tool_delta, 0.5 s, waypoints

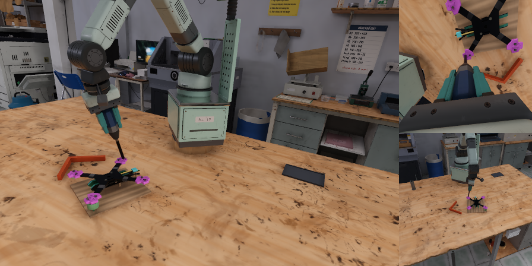R -262 272 699, 13 96 25, -78 26 -57, 34. Camera 1220, 3 37 93, 100 -7 0

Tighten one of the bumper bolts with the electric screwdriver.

R488477506481509500490
